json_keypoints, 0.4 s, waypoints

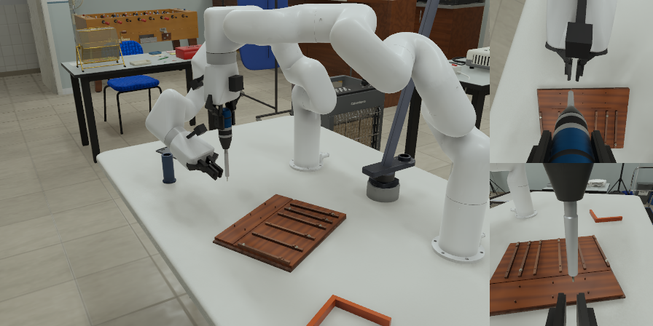R 510 -163 147, -31 87 -39, 95 32 -4, 10. L 494 -109 316, -1 -1 -100, -91 -42 1, 37. Camera 1018 978 688, -44 -81 -39, -88 48 -3
{"right": {"points": [547.2, -267.1, 193.7, 495.5, -167.8, 148.0, 523.8, -158.1, 146.9]}, "left": {"points": [494.9, -107.6, 435.8, 467.8, -120.5, 316.2, 519.8, -96.7, 315.5]}}

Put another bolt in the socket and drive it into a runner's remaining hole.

{"right": {"points": [536.7, -323.8, 228.4, 489.5, -225.6, 176.0, 516.9, -223.3, 164.1]}, "left": {"points": [487.2, -103.4, 433.7, 467.5, -119.3, 314.0, 504.8, -90.0, 313.4]}}
